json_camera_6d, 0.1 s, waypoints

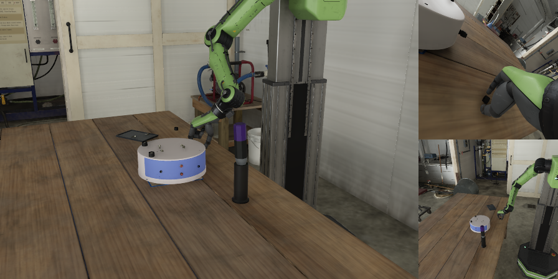R -36 19 1543, -8 91 41, -99 -12 6, 16, tips 15 25 124, 15 70 125, 6 43 74, -10 40 66. Base. Camera 508, -1 -95 -31
{"arm": {"position": [-0.036, 0.019, 1.543], "rotation": [-0.097, 0.397, -0.913, -0.992, -0.116, 0.055], "gripper": 0.016, "thumb": [0.015, 0.025, 0.124], "index": [0.015, 0.070, 0.125], "middle": [0.006, 0.043, 0.074], "ring": [-0.010, 0.040, 0.066]}, "base": [0.000, 0.000, 0.000]}

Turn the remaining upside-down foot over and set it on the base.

{"arm": {"position": [-0.037, 0.019, 1.543], "rotation": [-0.084, 0.450, -0.889, -0.992, -0.123, 0.031], "gripper": 0.016, "thumb": [0.015, 0.025, 0.124], "index": [0.015, 0.069, 0.125], "middle": [0.006, 0.043, 0.073], "ring": [-0.010, 0.040, 0.066]}, "base": [0.000, 0.000, 0.000]}
